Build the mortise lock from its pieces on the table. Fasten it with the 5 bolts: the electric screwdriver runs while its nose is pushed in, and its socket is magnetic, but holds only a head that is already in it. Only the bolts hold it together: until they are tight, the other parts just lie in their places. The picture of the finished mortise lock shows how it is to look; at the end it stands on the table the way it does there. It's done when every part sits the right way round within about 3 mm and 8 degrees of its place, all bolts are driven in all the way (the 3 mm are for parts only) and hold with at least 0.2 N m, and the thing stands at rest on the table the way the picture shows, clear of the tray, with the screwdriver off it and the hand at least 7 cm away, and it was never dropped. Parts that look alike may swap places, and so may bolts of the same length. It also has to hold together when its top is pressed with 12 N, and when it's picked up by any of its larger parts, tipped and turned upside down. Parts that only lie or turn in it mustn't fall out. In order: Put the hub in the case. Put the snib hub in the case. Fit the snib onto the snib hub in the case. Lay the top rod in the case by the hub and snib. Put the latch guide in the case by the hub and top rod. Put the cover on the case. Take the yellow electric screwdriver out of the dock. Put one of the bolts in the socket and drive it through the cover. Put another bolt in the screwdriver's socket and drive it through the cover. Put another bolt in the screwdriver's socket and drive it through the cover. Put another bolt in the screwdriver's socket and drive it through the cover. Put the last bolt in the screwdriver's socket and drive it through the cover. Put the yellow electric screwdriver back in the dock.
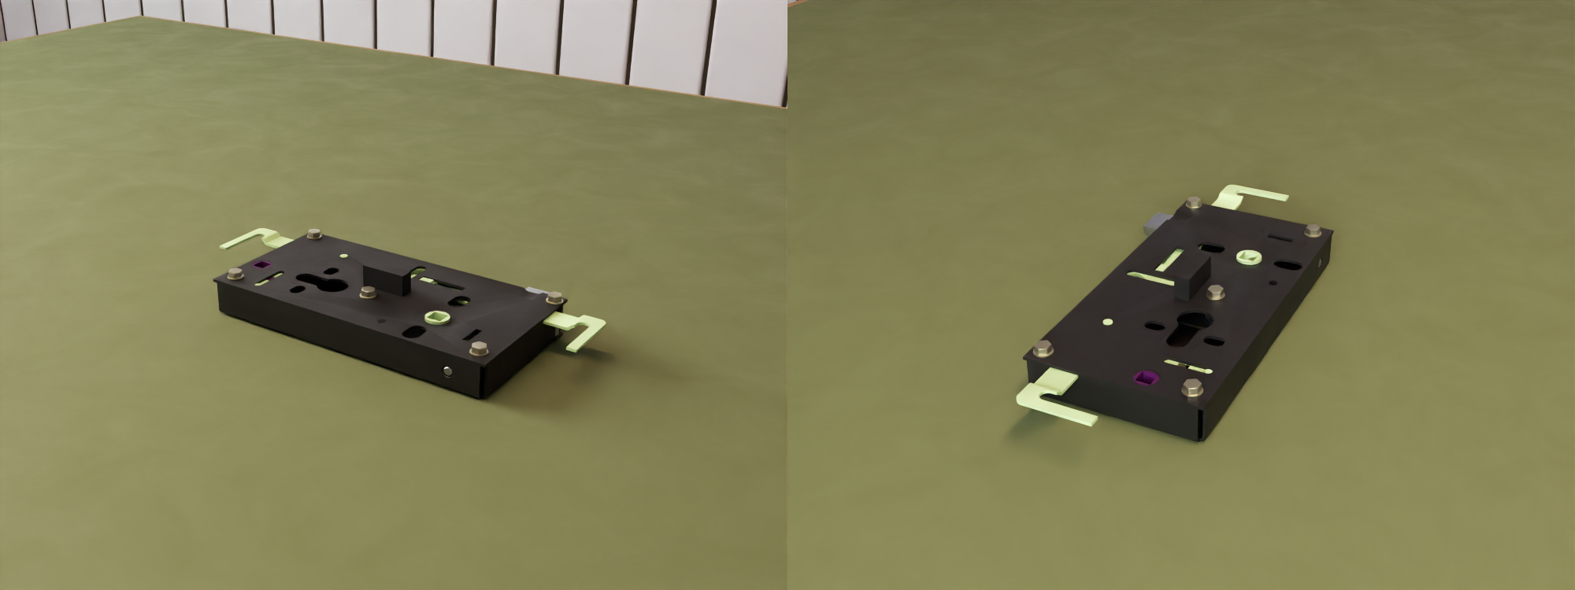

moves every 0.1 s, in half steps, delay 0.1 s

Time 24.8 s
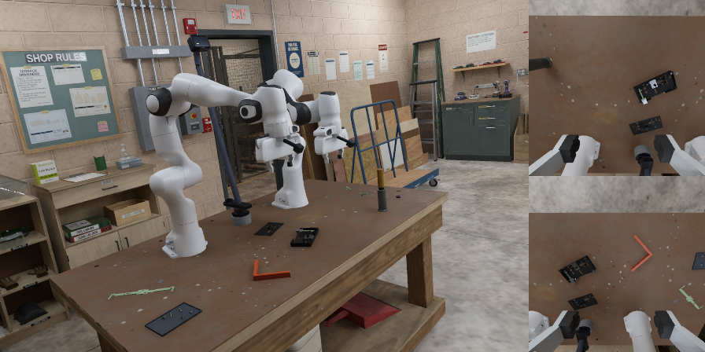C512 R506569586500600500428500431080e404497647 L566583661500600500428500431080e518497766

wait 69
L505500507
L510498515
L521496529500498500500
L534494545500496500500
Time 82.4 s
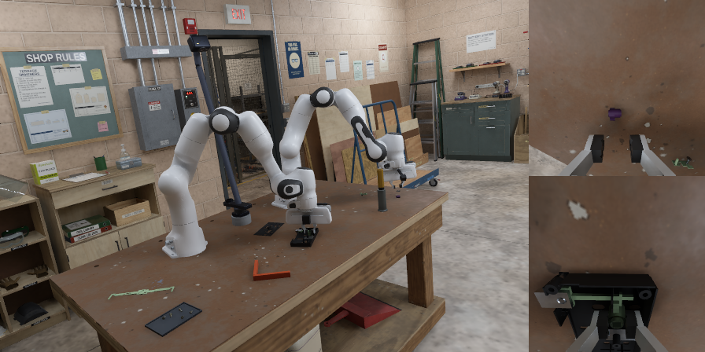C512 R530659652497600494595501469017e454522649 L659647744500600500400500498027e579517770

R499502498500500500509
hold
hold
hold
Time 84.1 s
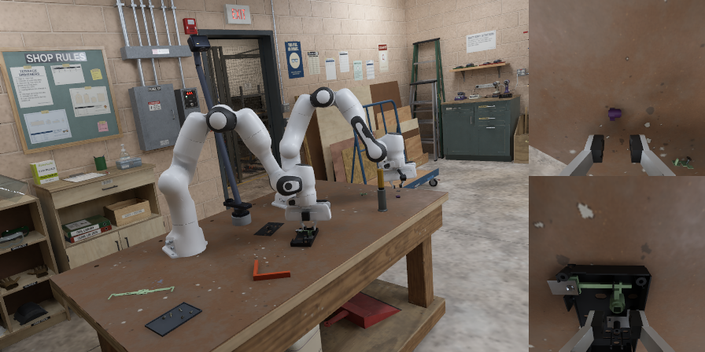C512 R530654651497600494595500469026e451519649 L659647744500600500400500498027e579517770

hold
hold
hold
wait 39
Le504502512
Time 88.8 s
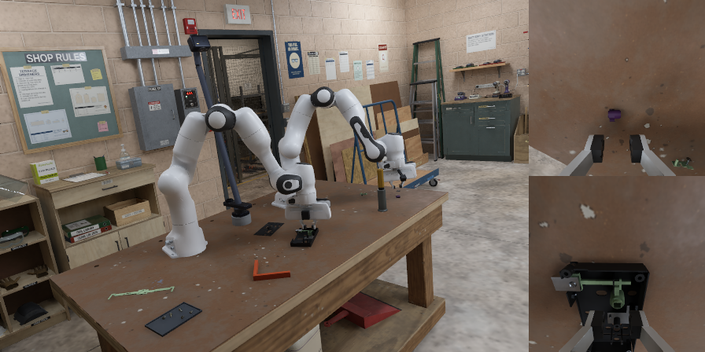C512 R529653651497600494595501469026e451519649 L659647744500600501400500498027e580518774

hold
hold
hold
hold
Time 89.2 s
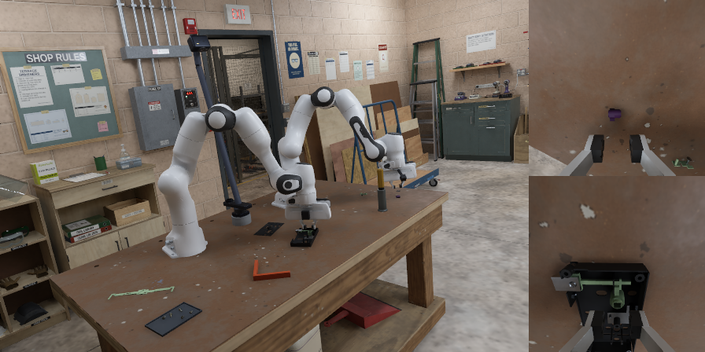C512 R529653651497600494595501469026e451519649 L659647744500600500400500498027e580518776

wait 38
L500500500500494500500
L501500502500488500500
L498502501500476500500
L498506501500464500500
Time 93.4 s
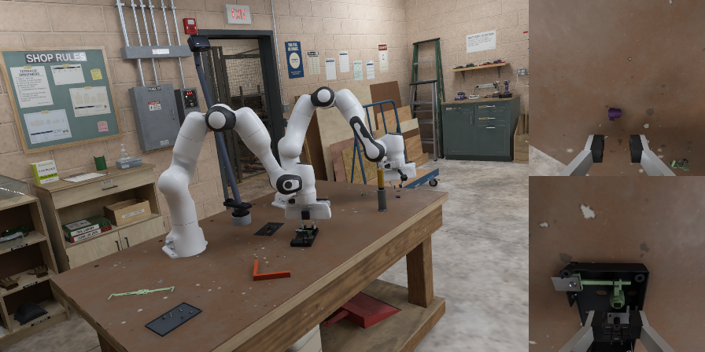C512 R529653651497600494595501469026e451519649 L659647744500600500401500488027e580518776

L496508501500452500500
L497508502500440500500
L497508502500434500500
L497508502500430500500
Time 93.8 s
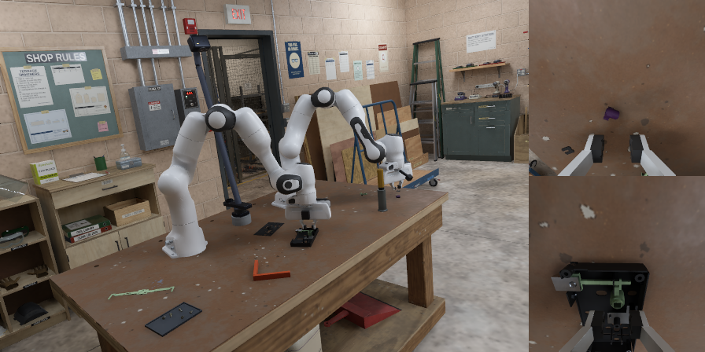C512 R529653651497600494595501469026e451519649 L659649745500600500415500448027e580518772

L497510502500430500500
L497510502500430500500
L497512502500430500500
L497510502500430500500
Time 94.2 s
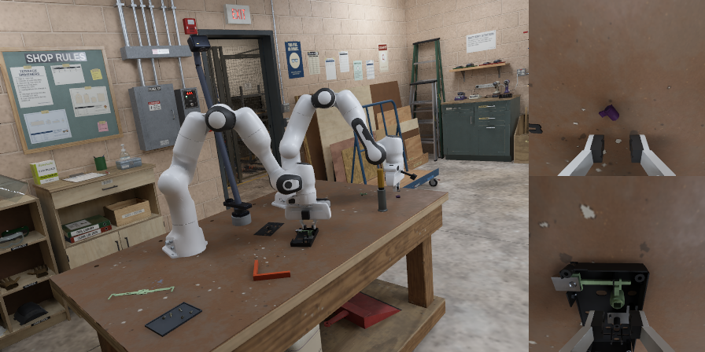C512 R529653651497600494595501469026e451519649 L658651745500600500454500411027e580518768

L497512502500438500500
L497514502502448499500
L497516502503462500500
L498514501500474500500
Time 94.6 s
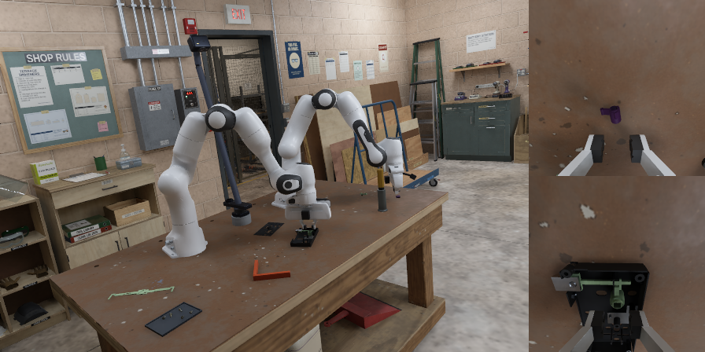C512 R530653651497600494595501469026e451519649 L657654745500600500493500400027e580520764

L498512501500486500500
L500508500500494500500
L502504499
hold
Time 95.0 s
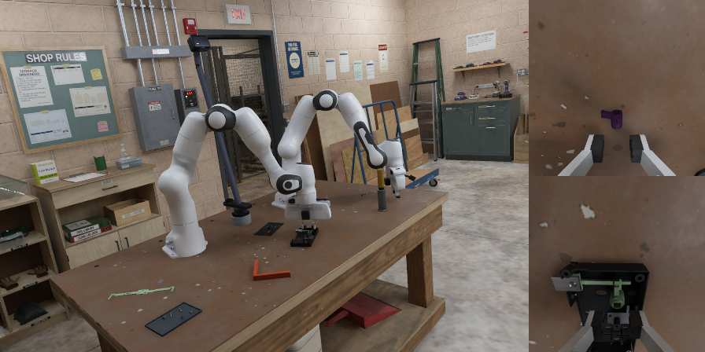C512 R529653651497600494595501469026e451519649 L658656746500600500500500400027e581521764

hold
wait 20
L498504501
L497508500
L497512500
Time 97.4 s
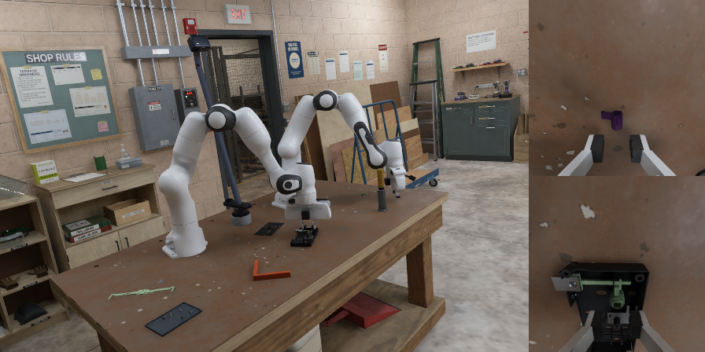C512 R530653651497600494595501469026e451519649 L657656746500600500500500400027e582521764

L500514500
L500516500
L499512498
L500506500
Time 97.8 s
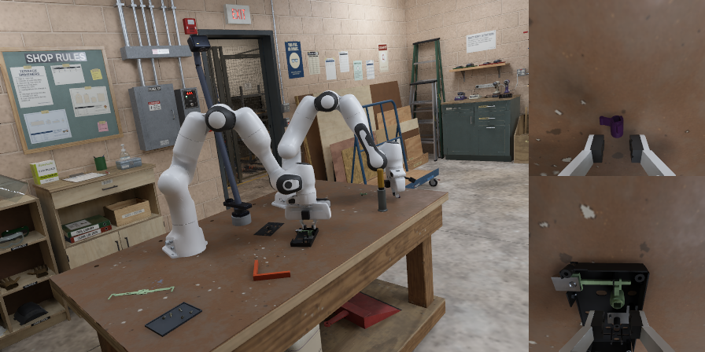C512 R529653651497600494595501469026e451519649 L657659746500600500500500400027e583523763

L500504500
L500506500
hold
L500502500
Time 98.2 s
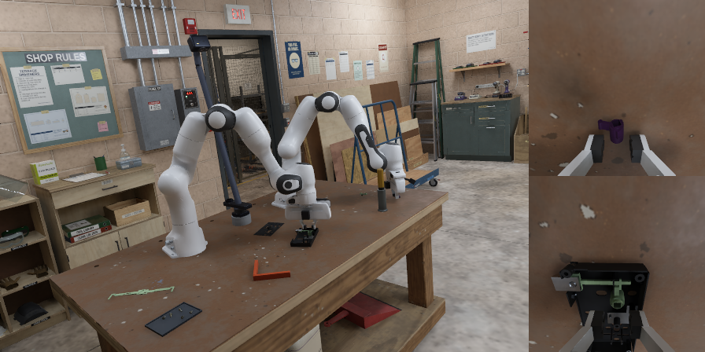C512 R529653651497600494595501469026e451519649 L657660746500600500500500400027e584523763

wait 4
L500500500500500500497
hold
hold
L500500500500500500497
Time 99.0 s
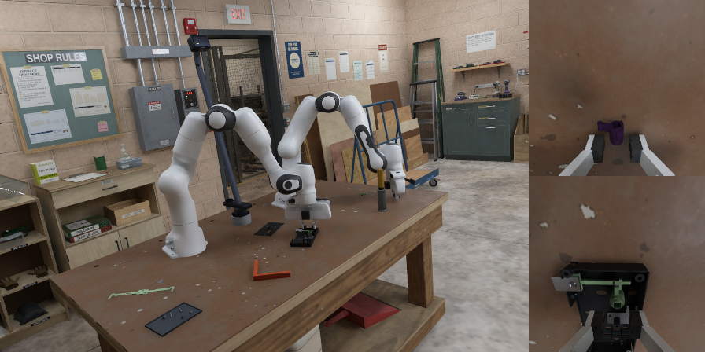C512 R529653651497600494595501469026e451519649 L657660746500600500500500400024e584523763

hold
L500500500500500500497
hold
L500500500500500500497
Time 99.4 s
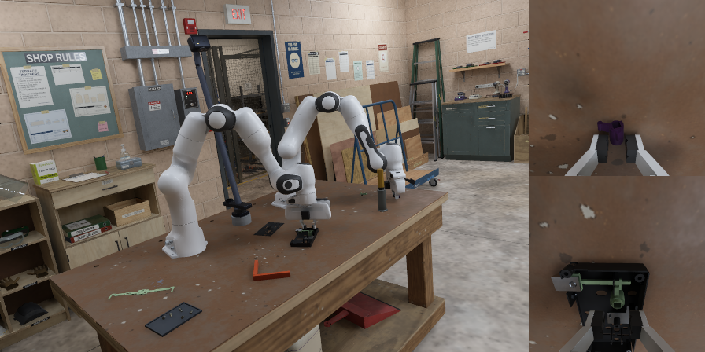C512 R529653651497600494595501469026e451519649 L657660746500600500500500400018e584523763

hold
L500500500500500500497
hold
hold
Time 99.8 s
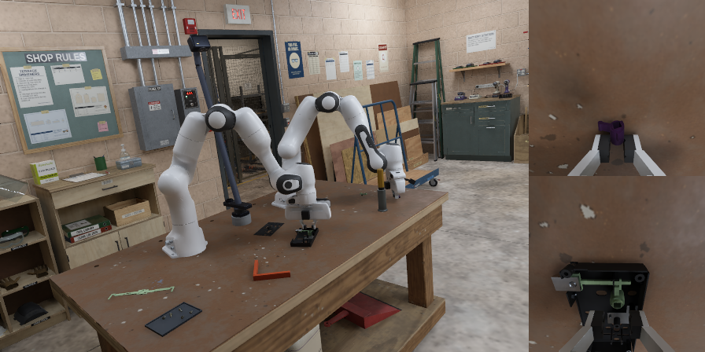C512 R529653651497600494595501469026e451519649 L657660746500600500500500400014e584523763

L500500500500500500497
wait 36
R500498500 L500498500
R500496500 L500494500
R500494500 L500488500
R500490500 L500482500
R501486502 L500472497
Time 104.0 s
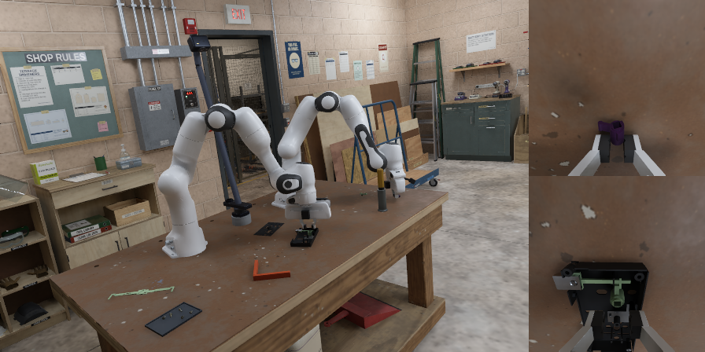C512 R529653651497600494595501469026e450518649 L657659746500600500500500400014e583522763

R503482500 L500464490498502501500
R503480498502504499500 L497454482498508504500
R505478497503510498500 L496444473498514504500
R508476494503516498500 L497432461495518503500
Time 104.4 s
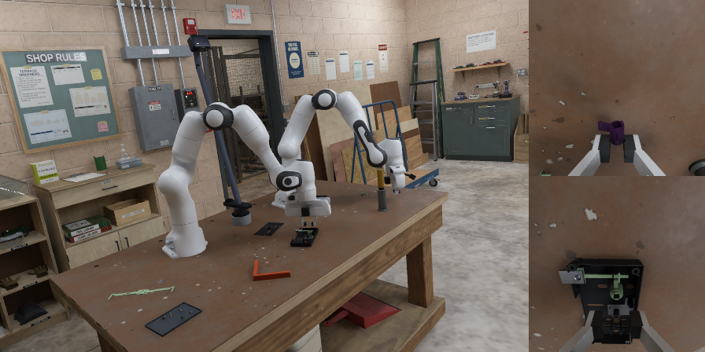C512 R530649651498600494595500468026e448517649 L657652744499600499497499400014e579518764

R513474494504520495500 L494424450495522506500
R516476491507526493500 L493416444495526506500
R518476490509532491504 L489414439492528506500
R521476488510538490500 L487416436490530507500
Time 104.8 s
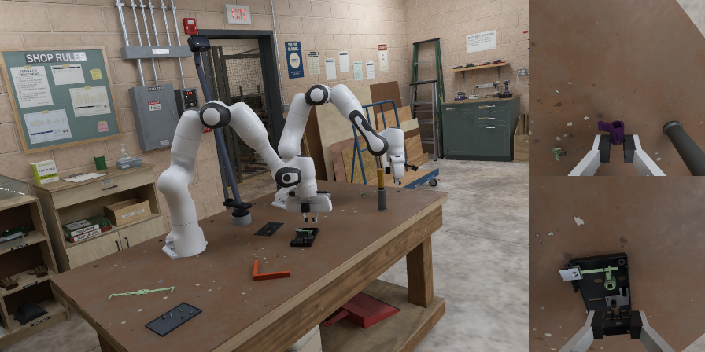C512 R533644650501600499587498451026e446515647 L655634732495600495478494403014e569510765

R524476488512542489500 L487418433490532507500
R524480486515544490500 L483420431489532505500
R526478484516546491497 L479422429487534506500
R527478483517546493500 L475424427487536506500
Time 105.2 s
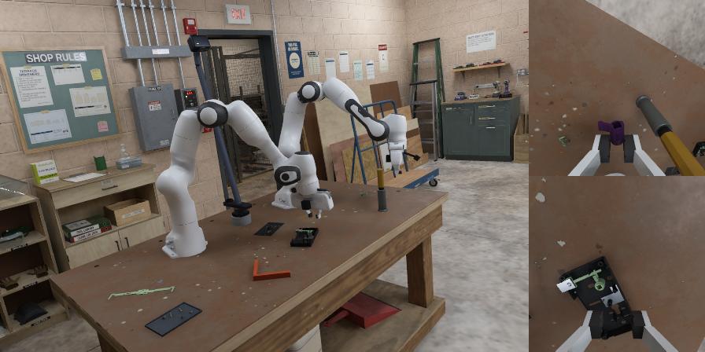C512 R537639648508600505570498429030e445514646 L652619720490599490459487410014e563507765

R528480485517546493500 L475426427486536505500
R528480485518546495500 L472430425483538504500
R527480486521546495500 L469436424483540504500
R527480483521546495500 L463446423481542504500
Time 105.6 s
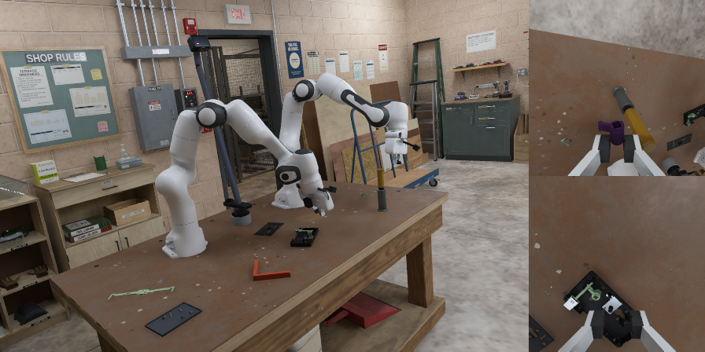C512 R544634644517597515537508408027e444514643 L646601702483597483434476429014e557504763

R527482486520544498500 L459452421480544502500
R527482486522544499500 L453462418477544502500
R526482484523544498500 L446470416477546502500
R526482484523542498500 L440484418474548501500
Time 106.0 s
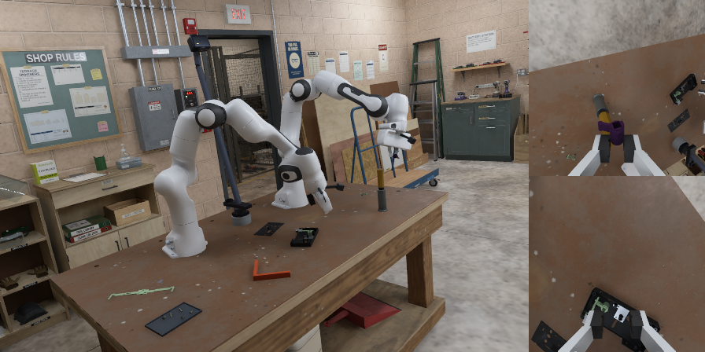C512 R549630640525594523504523403027e445515641 L636592685474593475415466459014e556504761

R527482486524542500500 L435494418472548498500
R528484485526542502500 L433508422471546496500e503502493
R527484486528542502500e507506493 L429518427471544496500
R527484486529540504500 L430532435471542496500
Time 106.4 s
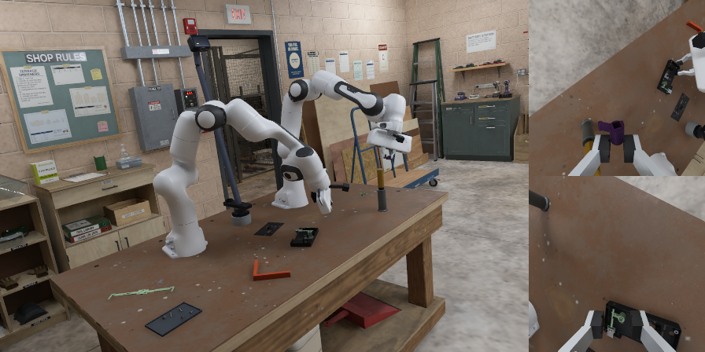C512 R555626637534589531474540412027e446516638 L622591668466588468407464499014e556504759

R527484486529540504500 L429542437471540496500
R527486486529540507500 L428554443471536496500
R527486486529538507500 L430558449472534495500
R527486483531536505500 L429562455474530494500
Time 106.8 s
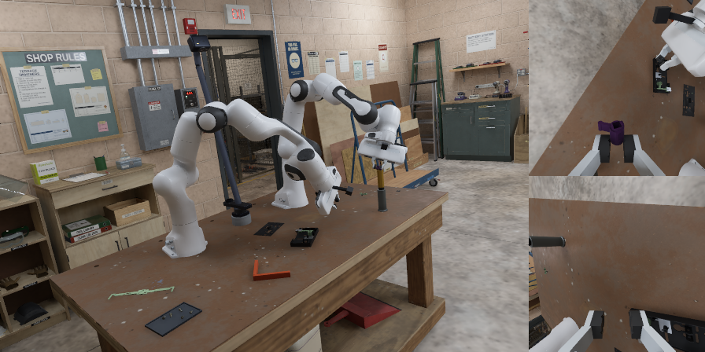C512 R561623635541583539448556435027e447518636 L607600655458582461411471534014e559506756

R526488484532536507500 L431566458474528494500
R525490487530534508500 L434570461474526494500
R525494490527528508500 L436572464475524493500
R524498496523524506500 L437572469478522493500
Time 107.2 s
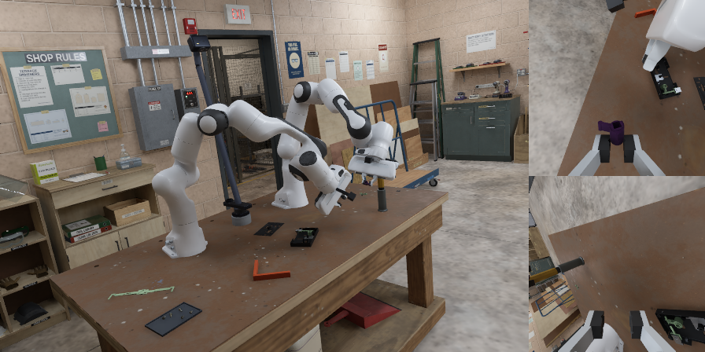C512 R566621632547577544433563462027e448520634 L594612647453577456418482555014e563510753

R523502498521520505500 L442572473479522495500
R520508503515514504500 L452564477482518495500
R517512503510510503500 L463550482485512496500
R516510508506506501500 L475532488490508497500
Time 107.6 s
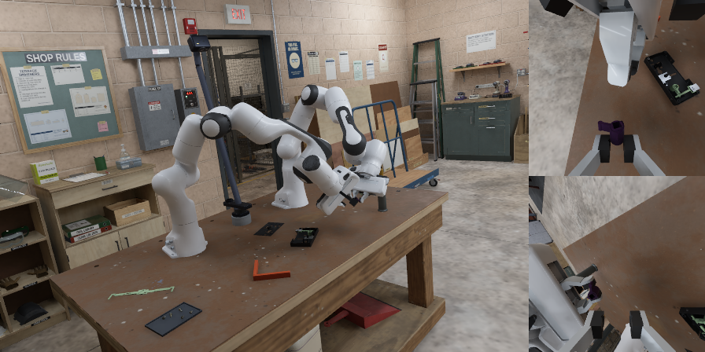C512 R571622631551571548425564484027e452524632 L581628640449571452429497570014e573519747

R513512508503502500500 L484520494496504498500
R509512509 L492506496497502500500
R507512507
R506506505 L503500500
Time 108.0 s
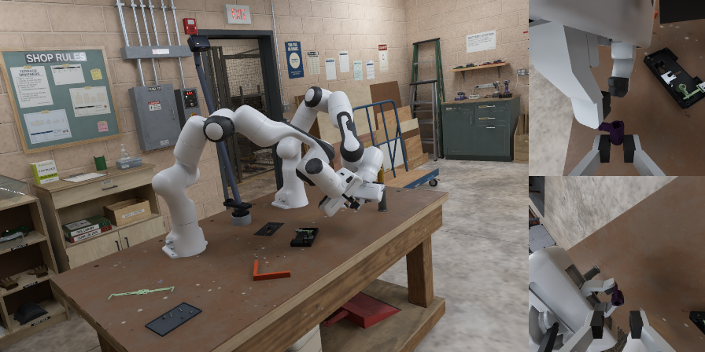C512 R574625633551571549424564487027e454526632 L578632639448570451431500573014e575521747

R504504502
hold
hold
hold
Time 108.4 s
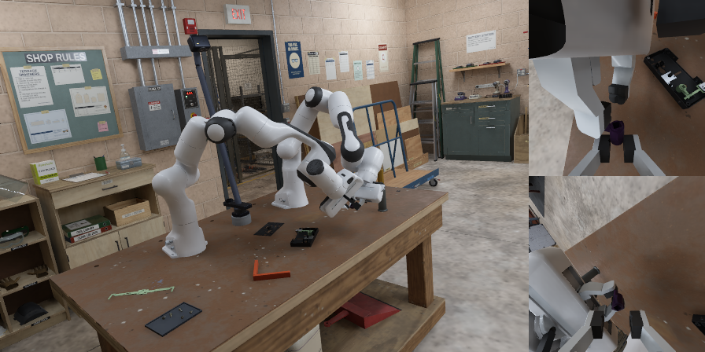C512 R574625634551571549424564486027e454527632 L578632639448570451431500573014e575521747

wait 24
R501502502
R502504503500500503500
R505508507498500504500
R509510509498498504500
R509512509498498504500
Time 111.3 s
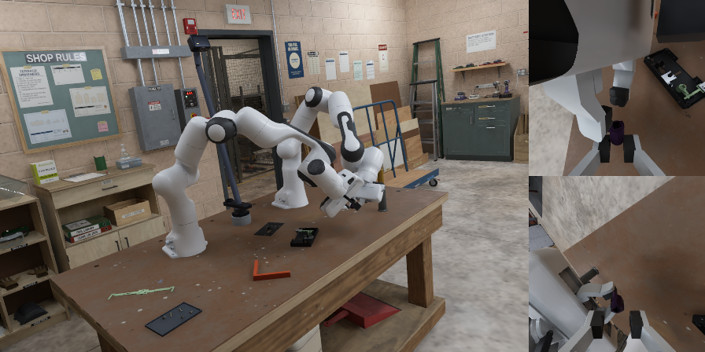C512 R575626635550572548423562486027e456528632 L578632639448570451431500573014e575521747

R507510507
R505508507
R502506503
R503504500
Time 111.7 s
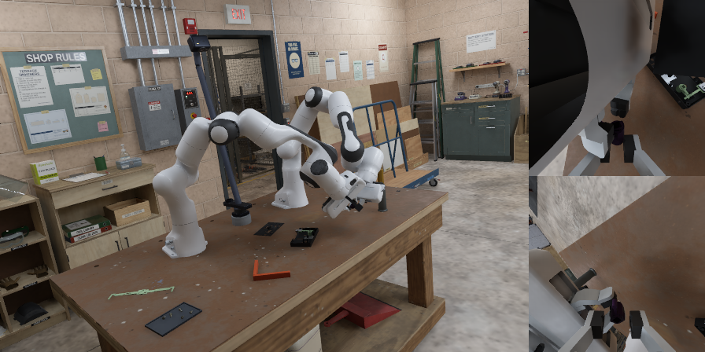C512 R576629636548573548422561485027e457529633 L578632639448570451431500573014e575521747

hold
R500500500
hold
hold
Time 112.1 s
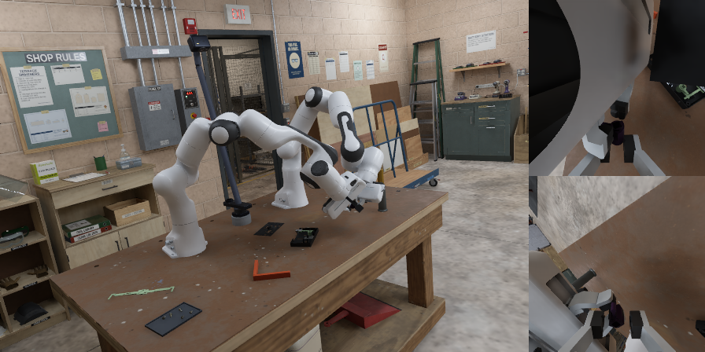C512 R577629636548573548423561485027e457530633 L578632639448570451431500573014e575521747

R500500500500500500494
hold
R500500500500500500494
R500500500500500500494
